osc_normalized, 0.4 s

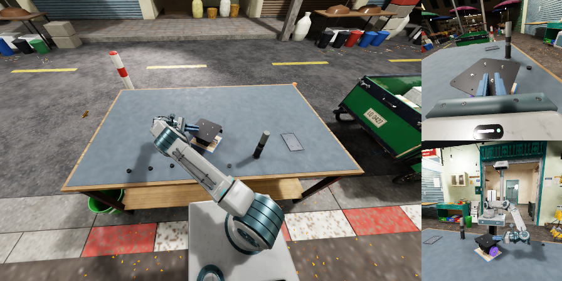R 598 168 126, -10 -98 -19, -99 11 -3, 13. Base. Camera -1 143 758, 62 -6 -78, -10 -99 0

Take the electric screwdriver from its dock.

[-0.017, -0.051, 0.163, 0.047, -0.003, 0.007, 0.67, 0.000, 0.000, 0.000]
